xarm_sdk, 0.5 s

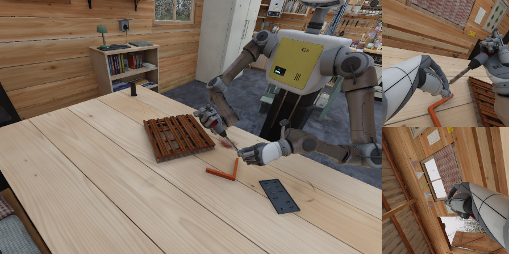R 698 84 324, 4 50 86, 100 -1 -5, 0, tips 25 81 121, 25 87 105, 6 48 80, -12 41 75. L 631 186 145, 33 -75 -57, -94 -32 -12, 0, tips 19 -45 122, 20 -56 123, 7 -48 68, -11 -47 60. Base. Camera 1104 475 605, -50 -65 -57, -83 55 9
right.set_servo_cartesian([698.0, 83.8, 324.0, -3.1, -30.2, -89.0])
right.set_gripper_position(0)
right.move_thumb(24.8, 81.5, 121.0)
right.move_index(24.9, 86.7, 104.6)
right.move_middle(5.8, 48.2, 80.4)
right.move_ring(-12.0, 40.7, 75.2)
left.set_servo_cartesian([630.5, 186.1, 144.8, -167.8, -54.4, -81.4])
left.set_gripper_position(0)
left.move_thumb(18.7, -45.2, 122.5)
left.move_index(20.5, -56.4, 123.2)
left.move_middle(7.0, -48.2, 67.9)
left.move_ring(-10.8, -46.6, 59.9)
base.move(0.0, 0.0, 0.0)

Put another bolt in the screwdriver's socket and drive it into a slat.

right.set_servo_cartesian([697.7, 84.1, 324.6, -3.1, -30.1, -89.0])
right.set_gripper_position(4)
right.move_thumb(28.2, 96.1, 108.9)
right.move_index(25.0, 80.0, 104.1)
right.move_middle(5.8, 49.0, 77.1)
right.move_ring(-13.0, 42.7, 72.0)
left.set_servo_cartesian([633.3, 186.3, 146.1, -169.3, -54.5, -79.4])
left.move_thumb(21.8, -53.3, 119.5)
left.move_index(21.6, -48.3, 118.1)
left.move_middle(7.0, -48.3, 68.3)
left.move_ring(-10.9, -46.6, 59.8)
